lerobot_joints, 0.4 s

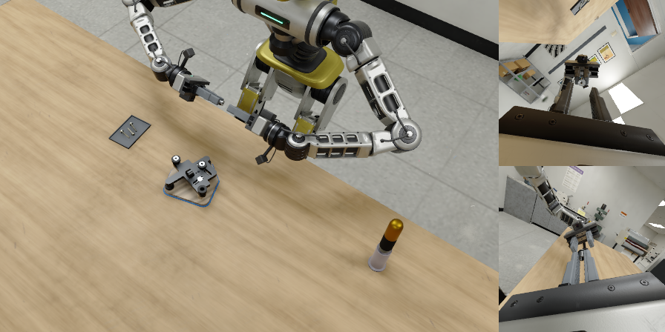R joints 53 57 -78 119 -14 30 -145, 345 -13 183, 0 100 0, 76 0 65, 10. L joints 27 57 -46 119 -35 42 -137, 345 51 183, 0 -100 0, 64 0 77, 31. Torso joints 340. Base. Camera 1108 647 1228, -49 -34 -80, -60 80 2
{"right_j1.pos": 52.7, "right_j2.pos": 57.2, "right_j3.pos": -77.6, "right_j4.pos": 119.1, "right_j5.pos": -13.7, "right_j6.pos": 29.6, "right_j7.pos": -144.8, "right_grip.pos": 9, "left_j1.pos": 26.7, "left_j2.pos": 56.8, "left_j3.pos": -45.9, "left_j4.pos": 118.8, "left_j5.pos": -35.0, "left_j6.pos": 41.6, "left_j7.pos": -136.5, "left_grip.pos": 29, "t1.pos": 340.2, "forward.pos": 0.0, "left.pos": 0.0, "turn_left.pos": 0.0}

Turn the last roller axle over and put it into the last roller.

{"right_j1.pos": 52.7, "right_j2.pos": 57.2, "right_j3.pos": -77.6, "right_j4.pos": 119.1, "right_j5.pos": -13.7, "right_j6.pos": 29.6, "right_j7.pos": -144.8, "right_grip.pos": 0, "left_j1.pos": 27.8, "left_j2.pos": 55.5, "left_j3.pos": -47.3, "left_j4.pos": 119.0, "left_j5.pos": -36.6, "left_j6.pos": 40.2, "left_j7.pos": -135.3, "left_grip.pos": 24, "t1.pos": 340.2, "forward.pos": 0.0, "left.pos": -0.1, "turn_left.pos": 0.0}
